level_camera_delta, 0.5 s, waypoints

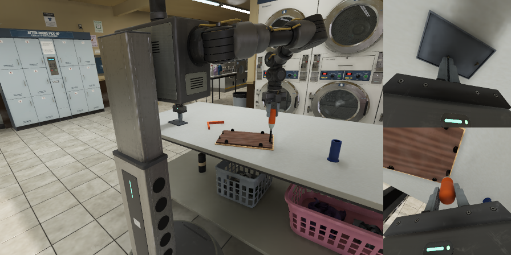R 417 310 1055, 0 100 1, 99 0 15, 34. L -114 477 1574, 1 100 0, -81 1 59, 2. Base. Camera 492, -2 32 95, 100 5 0

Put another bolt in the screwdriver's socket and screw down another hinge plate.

R499504501500500500490 L500498500500500500498 B500500500
